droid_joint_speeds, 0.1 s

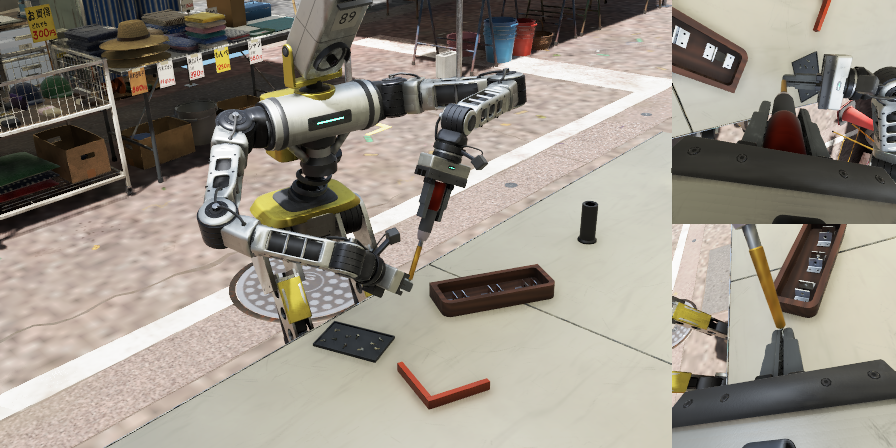R joints 67 33 -78 74 -59 65 -78, 481 -37 93, -19 76 -63, 97 24 0, 2. L joints 99 39 -92 104 -78 64 66, 458 45 231, 14 -46 -88, 0 -89 46, 35. Torso joints 368. Base. Camera 1668 -807 930, -80 41 -43, 48 87 -6

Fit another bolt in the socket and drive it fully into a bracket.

[0.00, 0.00, 0.00, 0.00, 0.00, 0.00, 0.00, 0.96, 0.00, 0.00, 0.00, 0.00, 0.00, 0.00, 0.00, 0.78, 0.000, 0.000, 0.000, 0.00]
